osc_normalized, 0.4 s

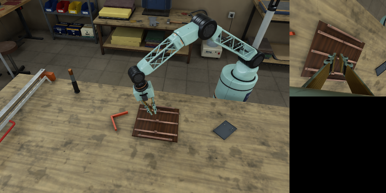R -244 -832 94, 23 21 -95, 62 72 31, 15. Base. Camera 350 -1506 1120, -50 50 -70, 71 70 0

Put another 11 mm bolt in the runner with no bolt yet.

[0.302, 0.244, 0.033, 0.276, -0.048, -0.372, 0.83, 0.000, 0.000, 0.000]
